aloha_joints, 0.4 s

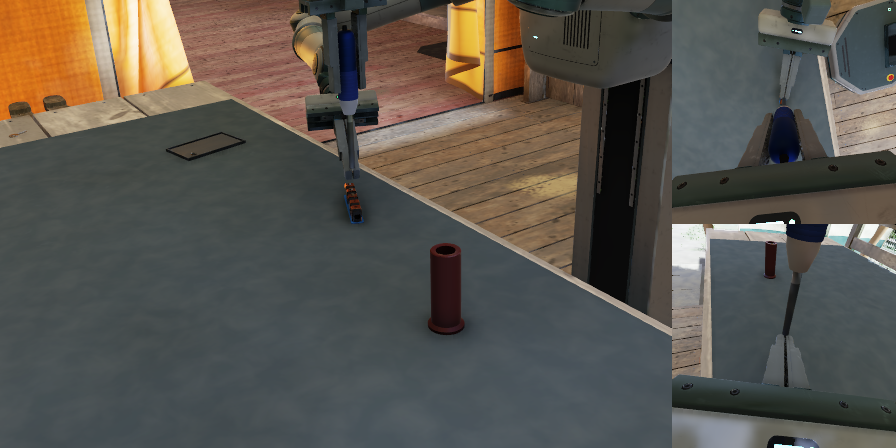R joints 67 42 -82 116 -120 31 13, 616 11 78, 36 79 -49, 91 -42 0, 2. L joints 100 16 -81 86 -81 102 -25, 622 25 235, 0 -1 -100, -99 12 0, 33. Torso joints 586. Base. Camera 1254 1118 573, -43 -80 -42, -86 50 -6
[1.743, 0.284, -1.408, 1.507, -1.418, 1.781, -0.441, 0.26, 1.174, 0.737, -1.426, 2.017, -2.091, 0.536, 0.227, 0.01, 0.586, 0.000, 0.000, 0.000]

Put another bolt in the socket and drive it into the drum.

[1.744, 0.284, -1.408, 1.507, -1.417, 1.781, -0.438, 0.18, 1.174, 0.736, -1.426, 2.016, -2.090, 0.536, 0.227, 0.20, 0.586, 0.000, 0.000, 0.000]
